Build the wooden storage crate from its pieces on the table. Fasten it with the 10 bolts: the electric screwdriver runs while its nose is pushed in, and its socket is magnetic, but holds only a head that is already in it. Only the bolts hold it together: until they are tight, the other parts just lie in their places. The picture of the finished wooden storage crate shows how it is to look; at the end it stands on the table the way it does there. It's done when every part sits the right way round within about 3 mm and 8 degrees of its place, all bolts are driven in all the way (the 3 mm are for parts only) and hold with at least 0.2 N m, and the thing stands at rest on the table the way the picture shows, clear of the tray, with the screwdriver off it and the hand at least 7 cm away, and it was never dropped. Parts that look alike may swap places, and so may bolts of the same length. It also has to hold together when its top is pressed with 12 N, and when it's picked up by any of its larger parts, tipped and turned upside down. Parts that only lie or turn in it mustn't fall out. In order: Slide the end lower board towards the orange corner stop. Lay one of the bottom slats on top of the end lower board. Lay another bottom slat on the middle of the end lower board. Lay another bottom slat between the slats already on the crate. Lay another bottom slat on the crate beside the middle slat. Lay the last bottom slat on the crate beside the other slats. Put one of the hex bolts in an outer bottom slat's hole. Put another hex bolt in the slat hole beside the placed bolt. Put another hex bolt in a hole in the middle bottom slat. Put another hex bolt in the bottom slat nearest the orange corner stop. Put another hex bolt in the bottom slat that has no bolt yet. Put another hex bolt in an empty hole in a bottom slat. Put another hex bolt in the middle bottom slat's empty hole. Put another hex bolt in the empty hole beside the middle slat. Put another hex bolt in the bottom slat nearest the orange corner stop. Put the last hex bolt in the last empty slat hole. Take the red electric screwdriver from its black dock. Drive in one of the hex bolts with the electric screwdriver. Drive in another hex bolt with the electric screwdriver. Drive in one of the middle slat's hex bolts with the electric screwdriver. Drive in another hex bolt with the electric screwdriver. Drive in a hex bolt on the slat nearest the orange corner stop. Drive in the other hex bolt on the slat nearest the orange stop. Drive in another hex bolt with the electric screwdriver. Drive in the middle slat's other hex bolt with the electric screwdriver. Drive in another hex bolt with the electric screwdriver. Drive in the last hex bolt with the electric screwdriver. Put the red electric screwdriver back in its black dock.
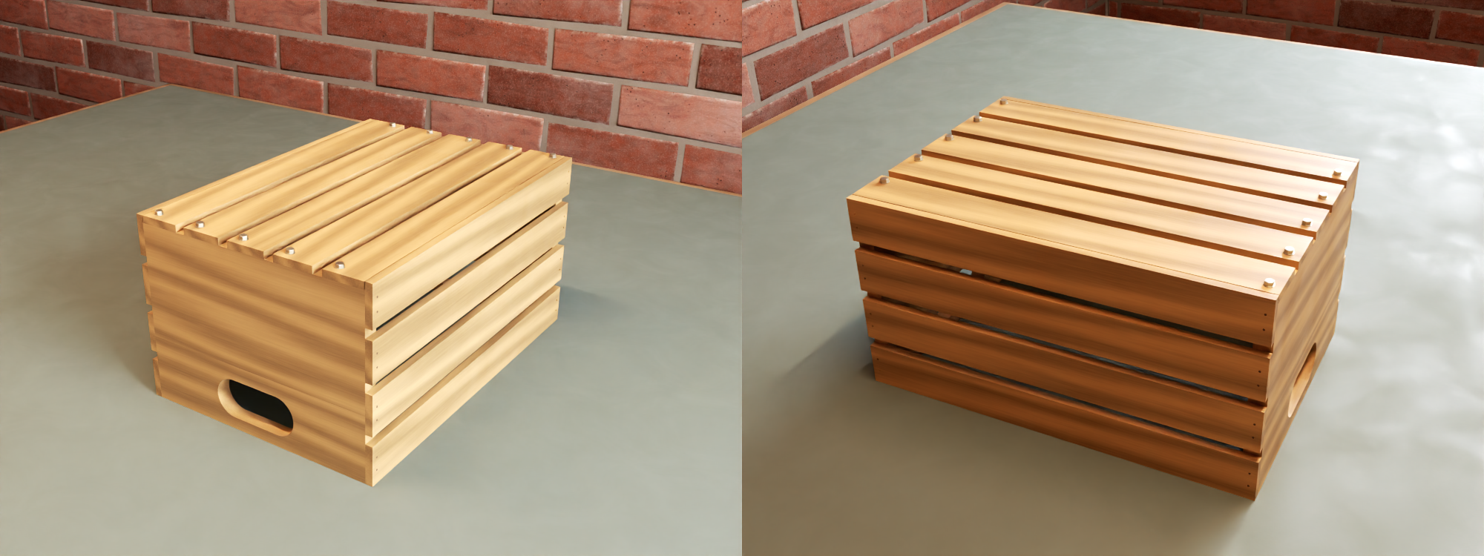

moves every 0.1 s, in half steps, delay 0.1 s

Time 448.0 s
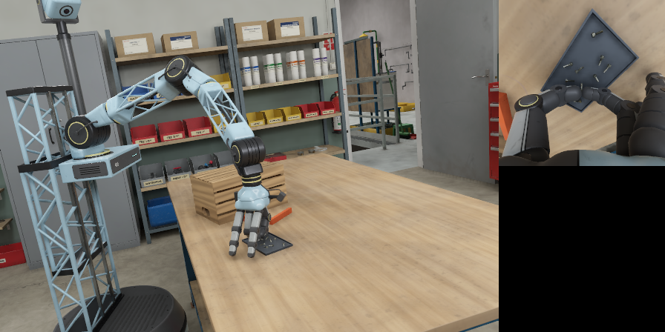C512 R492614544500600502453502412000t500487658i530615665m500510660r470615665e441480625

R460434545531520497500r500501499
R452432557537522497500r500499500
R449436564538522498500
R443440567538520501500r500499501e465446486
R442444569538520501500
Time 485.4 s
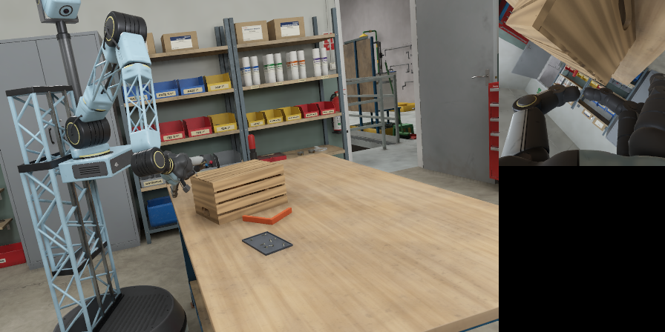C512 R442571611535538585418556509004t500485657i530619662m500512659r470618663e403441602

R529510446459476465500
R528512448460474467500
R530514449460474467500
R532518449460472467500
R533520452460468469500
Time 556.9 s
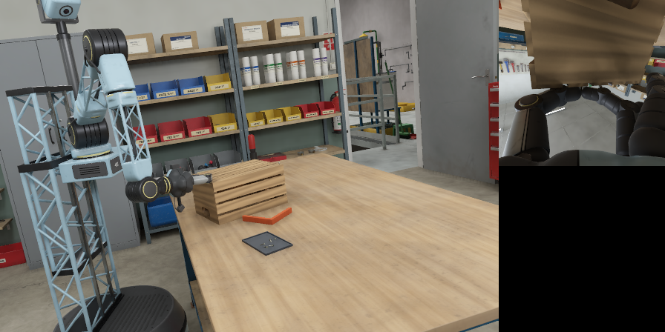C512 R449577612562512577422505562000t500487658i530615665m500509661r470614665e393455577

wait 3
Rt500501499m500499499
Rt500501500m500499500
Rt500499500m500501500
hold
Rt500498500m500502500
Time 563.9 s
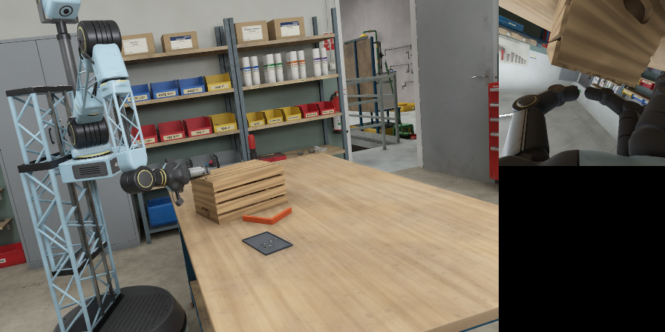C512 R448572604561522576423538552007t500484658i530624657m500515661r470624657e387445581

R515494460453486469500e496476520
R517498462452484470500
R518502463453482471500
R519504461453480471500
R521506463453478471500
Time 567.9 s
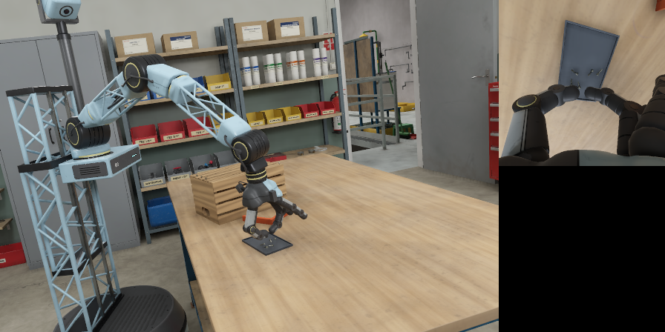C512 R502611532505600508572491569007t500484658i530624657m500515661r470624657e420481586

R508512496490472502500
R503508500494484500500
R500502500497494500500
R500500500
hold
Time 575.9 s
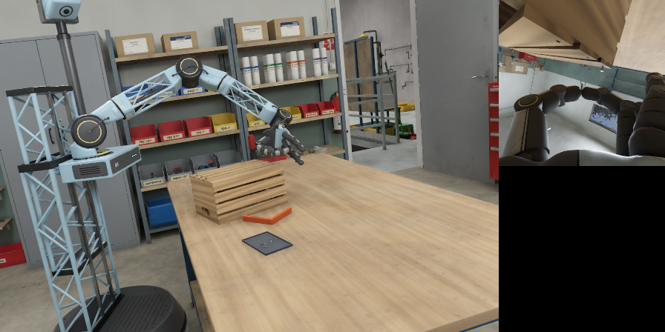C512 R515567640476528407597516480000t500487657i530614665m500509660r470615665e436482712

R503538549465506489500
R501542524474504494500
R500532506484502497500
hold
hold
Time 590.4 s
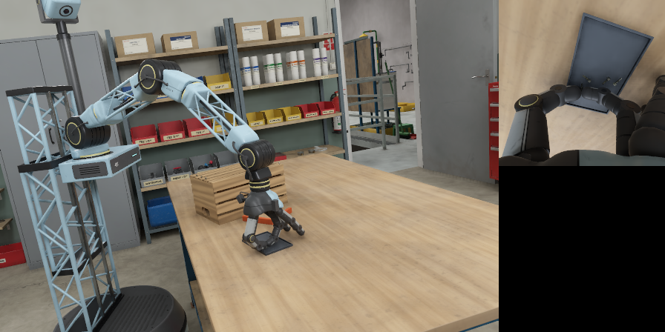C512 R498617530497600498575503567000t500486658i530625657m500509660r470624657e428483594

hold
Ri500495504r500495504
hold
Rr500496503
hold
Ri500497502
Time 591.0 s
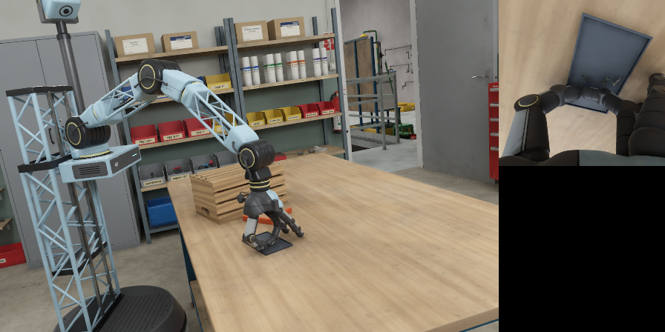C512 R498617530498600498575503567000t500487658i530618663m500509660r470618663e428483594

hold
Ri500497502r500497502
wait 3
R499498502
R500482506493502502500
R503462513489506504500
R506442531483510504500e519448568
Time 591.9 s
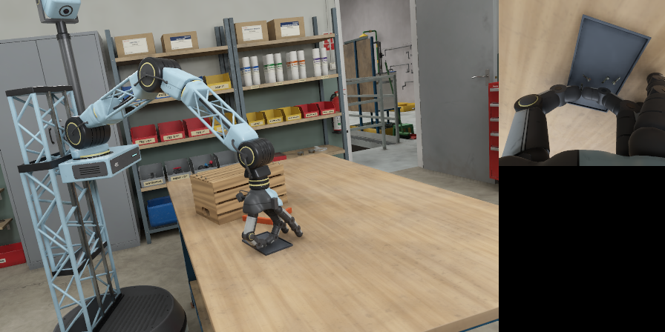C512 R498614531497600495576506565000t500487658i530615665m500509660r470615665e428479598

R507432548481512505500
R508430565478514505500
R508432575475514505500
R509436583473516504500m500498500e514440617
R511438590473516504500e503444602
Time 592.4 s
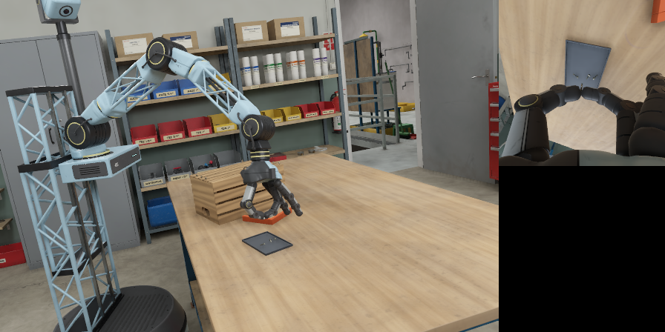C512 R500596547493597475583520552000t500487658i530615665m500509660r470615665e432462624

R511440593473516504500e497450591
R512446594472516502500m500498499e495458584
R513450597472516502500e494466579
R513452597472516502500e497474581
R513456597473514501500
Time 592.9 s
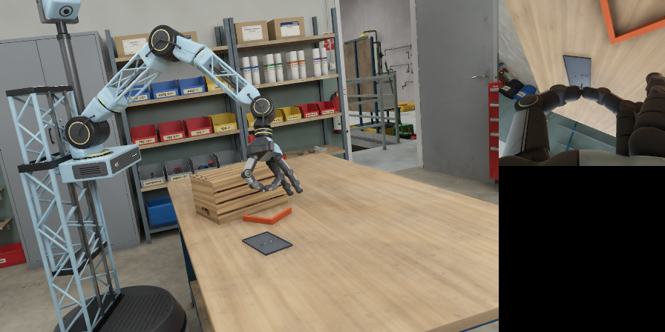C512 R503582571487588454589531533000t500487658i530615665m500509660r470615665e430450646

R511458598472514500500
R510462600470514498500
R509464601470514498500
R510464603470514498500
R512466604469514497500
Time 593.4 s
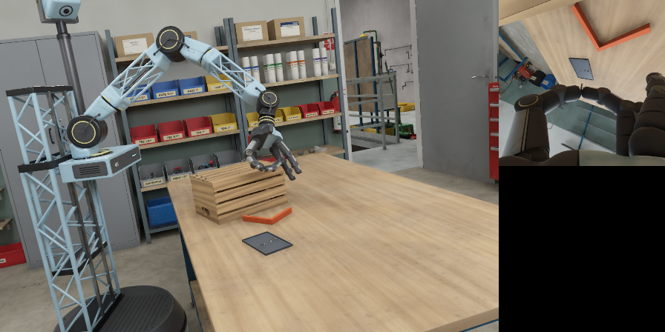C512 R505571597482574435593534513000t500487658i530615665m500509660r470615665e431450676

R513470605467512496500
R512474604467512496500
R511478606465512495500
R512480607464512493500
R512486610464510493500
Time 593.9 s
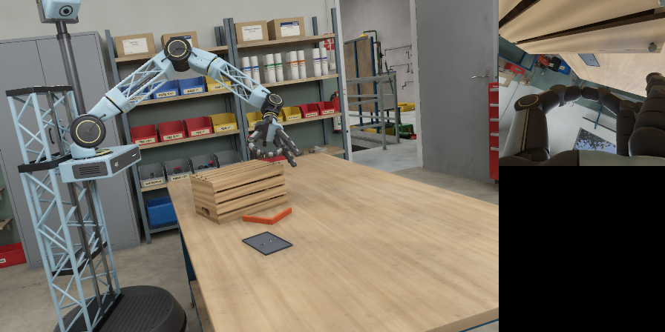C512 R508563624478553418596528493000t500487658i530615665m500509660r470615665e430461703

R510492610462510492500
R508502609459510489500
R508516609457508490500
R508538590459506489500
R504556564462506489500
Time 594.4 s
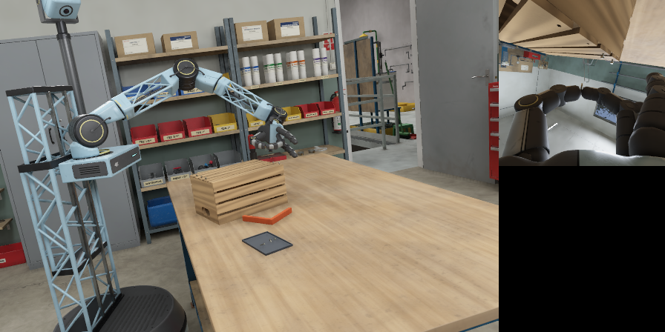C512 R510564651475525406597513478000t500487658i530615665m500509660r470615665e430484725

R500558534470504493500
R498552512481502497500
R497532497491500498500
R498514496
hold
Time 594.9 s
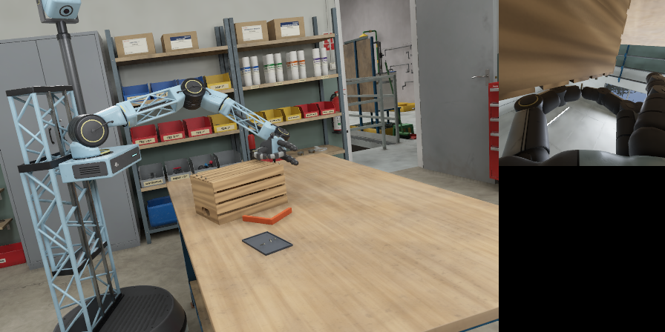C512 R510574655474511404597505475000t500487658i530615665m500509660r470615665e432501730

hold
hold
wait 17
R498502499
R498506499
R499508502
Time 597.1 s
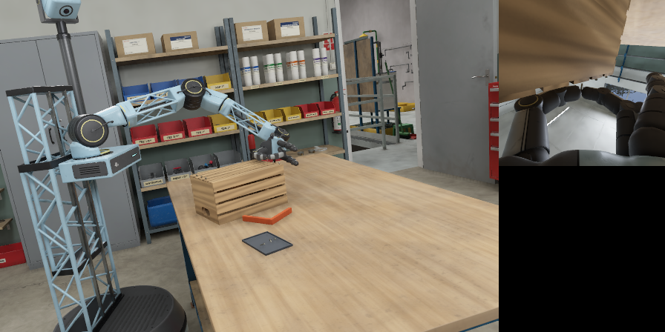C512 R510575655475512404597505475000t500487658i530615665m500509660r470615665e432501730

R500506500
R500504500
hold
hold
hold
hold
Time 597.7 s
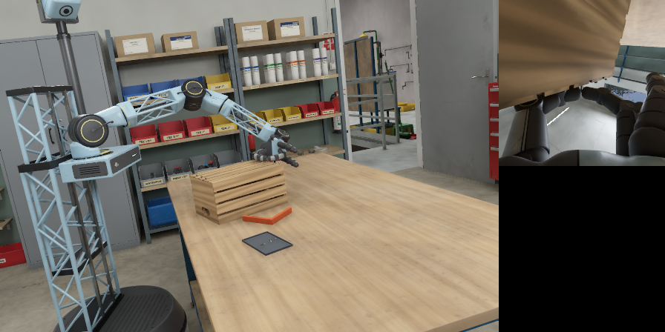C512 R510576655475512404597505475000t500487658i530615665m500509660r470615665e432503730

hold
hold
hold
hold
R498502499
R498504499
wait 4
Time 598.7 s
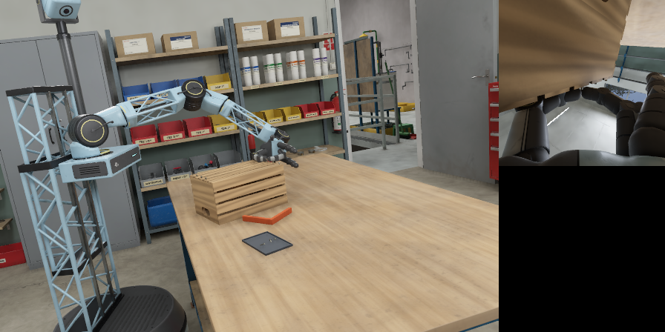C512 R510577655475512404597505475000t500487658i530615665m500509660r470615665e432503730

hold
hold
hold
hold
hold
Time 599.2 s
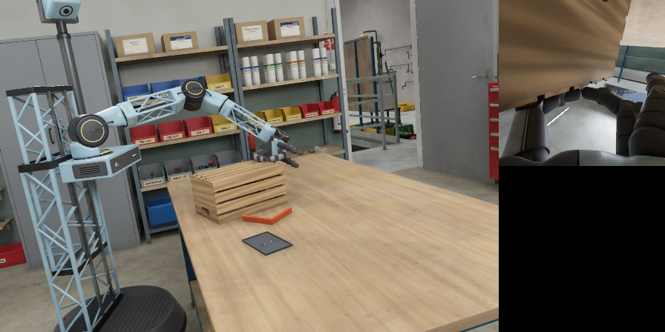C512 R510577655475512404597505475000t500487658i530615665m500509660r470615665e432503730

Rt500501500m500499500
Rt500499500m500501500
hold
Rt500498500m500502500
Rt500497500i500503498m500504500r500503498
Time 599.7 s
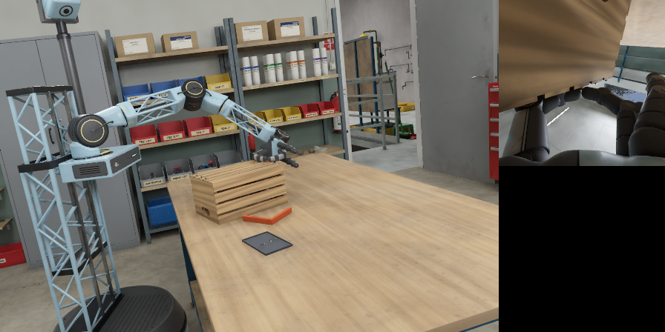C512 R510577655475512404597505475001t500486658i530615665m500510660r470615665e432503730

Rt500497500i500506496m500505500r500506496
Ri500507494r500507494
Ri500506495r500506495
hold
Ri500503497r500503497
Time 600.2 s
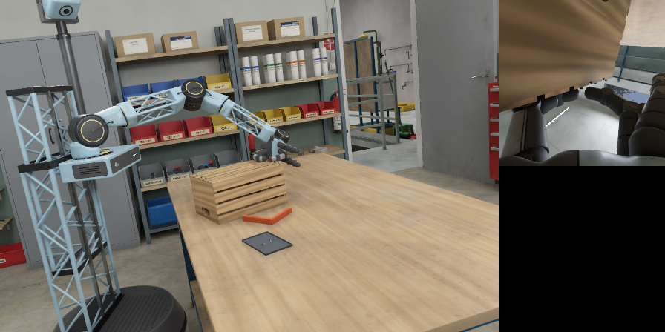C512 R510577655475512404597505475008t500483658i530623658m500515661r470620661e432503730

Rr500505496
Ri500501499
hold
hold
Rr500503497
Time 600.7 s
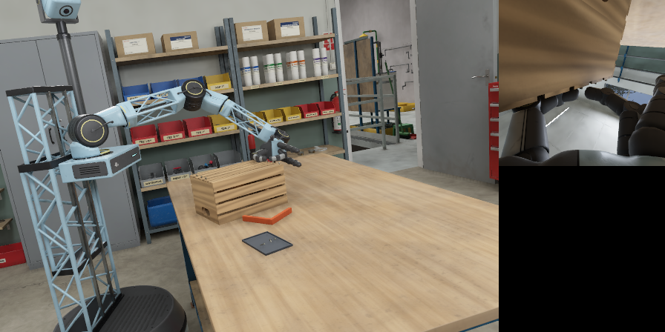C512 R510577655475512404597505475008t500483658i530625657m500515661r470623659e432503730

hold
hold
hold
hold
hold
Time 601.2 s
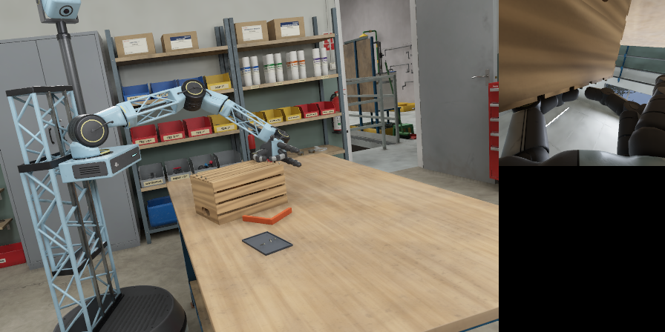C512 R510577655475512404597505475008t500483658i530625657m500515661r470622659e432503730

hold
hold
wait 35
R500492500502500501500
R501472498505500504500
R500448494509500508500t500501500m500499500
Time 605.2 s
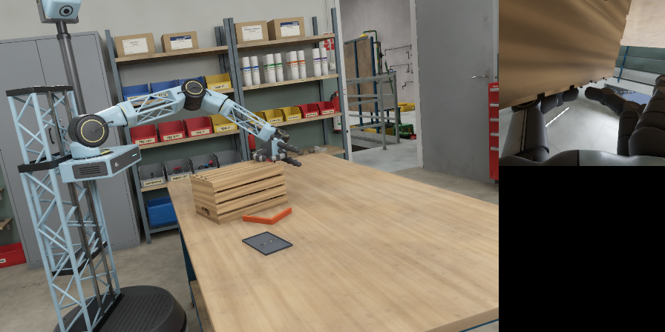C512 R510576655475512404597506475008t500483658i530625657m500515661r470622659e432502730

R499428486517498514500
R497420469526494519500
R494428445535492524500e482382456
R492440425539490528500
R491460411544486532500
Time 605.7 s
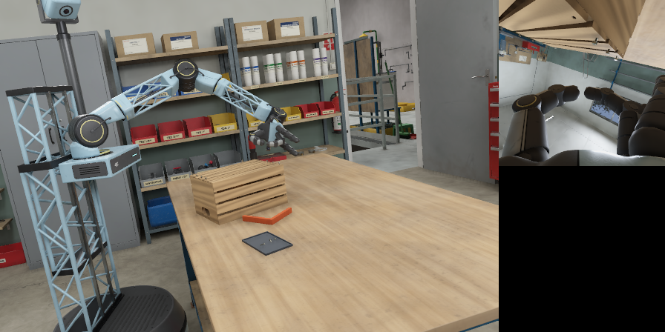C512 R509558647476528407595527483007t500484658i530625657m500514660r470622659e429480724

R487474400547484531500
R486492392545480530500
R489504392545478527500
R488516393545476524500
R489522392543474523500
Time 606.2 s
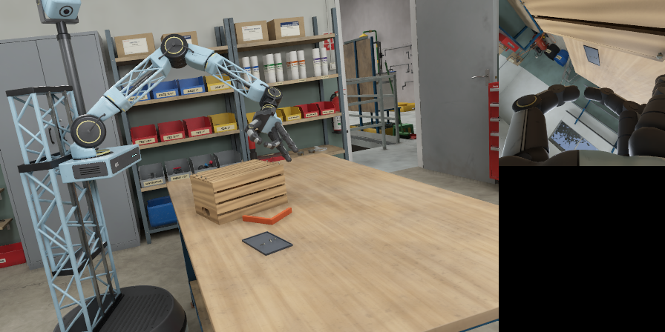C512 R506556617479560423581555520007t500484658i530625657m500514660r470622659e426450693

R487526395540474521500
R487530400539474519500
R488532406537472515500
R489534410534472513500
R490536413531474510500
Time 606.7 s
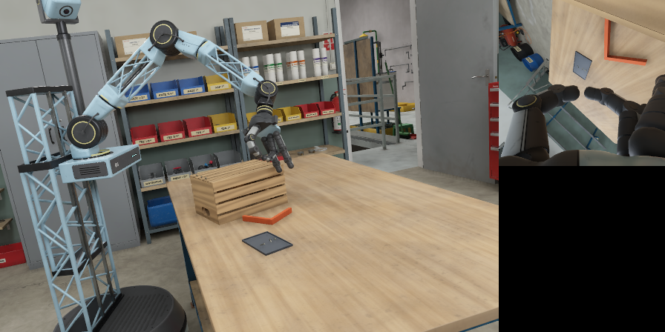C512 R503565592483579442561555557007t500484658i530625657m500514660r470622659e425443664

R490540416531474510500
R491540417530474507500
R490542419529472506500
R490544419529472506500e491514401
R490550416529470506500e498526412
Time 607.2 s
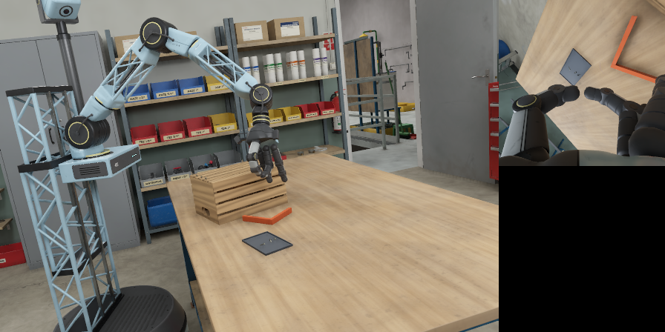C512 R500576570488591461538541583007t500484658i530625657m500514660r470622659e424445636

R490558413529468503500e501536418
R490562416528468500500e504542420
R489562420528470500500e503548419
R489564426527468499500
R492570428525468498500
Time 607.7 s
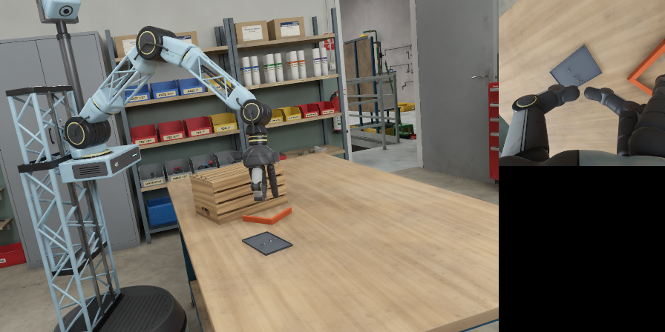C512 R498593549493598483511518598007t500484658i530625657m500514660r470622659e424457613

R493570431525470495500
R494574445525472495500
R492570460521474494500
R495558475515480494500e489554444
R496540489509488495500
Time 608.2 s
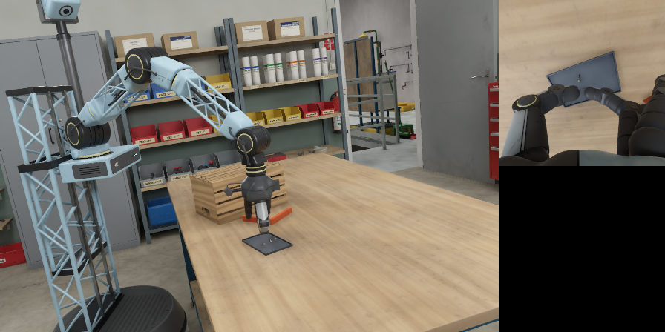C512 R496610536498600502487498599007t500484658i530625657m500514660r470622659e420474589

R500520497504494498500
hold
R502500501
hold
hold
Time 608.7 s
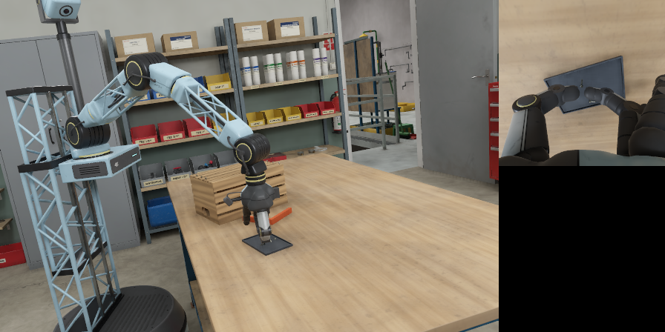C512 R496613536499600503484496599007t500484658i530625657m500514660r470622659e420477587

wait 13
R500502500
R500510500500502500500
R500516500
R500518503500502500500
R500514503
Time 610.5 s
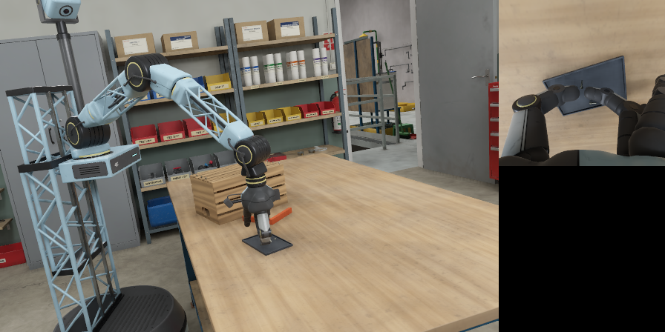C512 R496615536499600503485496599007t500484658i530625657m500514660r470622659e420478587

R499510502
R500506500
R500504500500502500500
R500500500
hold
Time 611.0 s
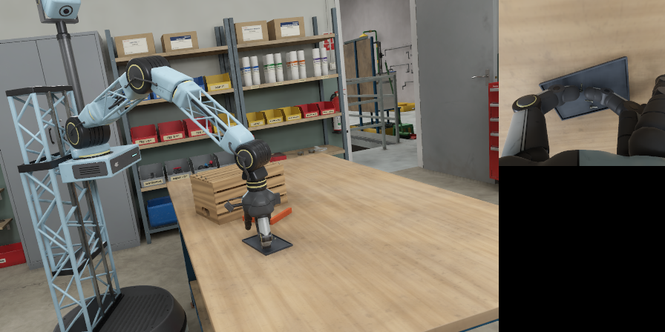C512 R497618536499600503486496599007t500484658i530625657m500514660r470622659e421480587

hold
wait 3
Rt500503500m500496500r500503497
Rt500505500m500495500
Rm500494500
Rt500504500m500495500r500503497
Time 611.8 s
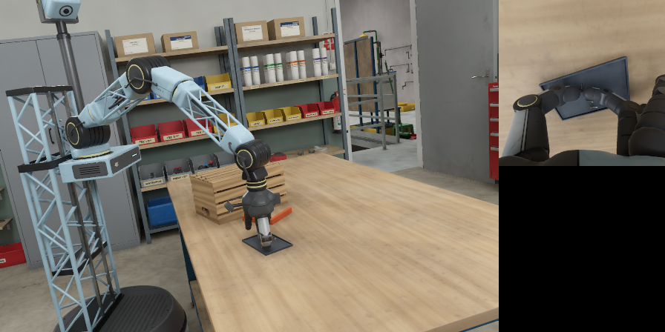C512 R496618536499600503486496599000t500487658i530625657m500511661r470622660e421480587

Rt500500499m500498498
Ri500496504m500498498r500501499
Ri500493506r500499500
Rt500501499r500499501
Ri500497502
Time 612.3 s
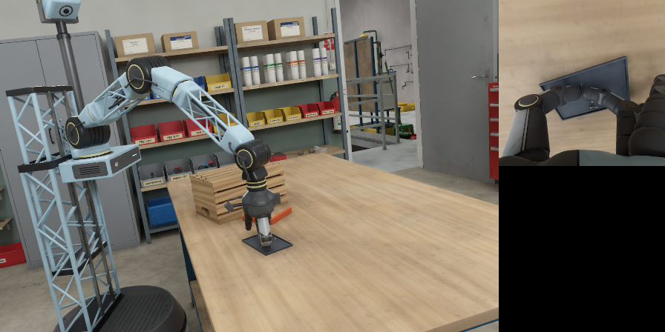C512 R496617536499600503486496599000t500487658i530620661m500509660r470618663e421480587

Ri500497502
Ri500497502r500501499
hold
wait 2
Rt500501500i500501500m500499500
Rt500499500m500501500
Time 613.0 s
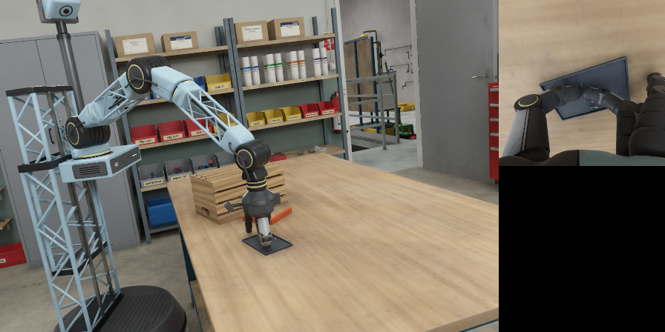C512 R496617536499600503486496599000t500487658i530615664m500509660r470619662e421480587

hold
Rt500498500i500501499m500502500
Rt500498500i500500499m500503500
Rt500498500i500503497m500504500r500503497
Ri500503497r500504496
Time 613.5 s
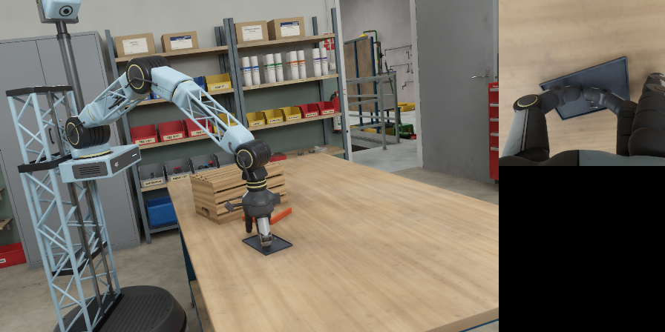C512 R496618536499600503486496599003t500485658i530614666m500512660r470619662e421480587

Ri500506495r500505496
hold
hold
hold
hold
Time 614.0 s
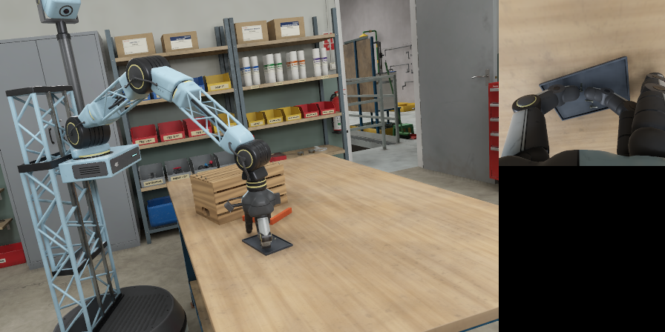C512 R496618536499600503486496599007t500484658i530615665m500514660r470624657e421480587

hold
R500498500i500506495r500500499
R500492500
R500486500r500501499
R500486500i500505496r500505496
R500490500i500505496r500505496
Ri500505496r500503497
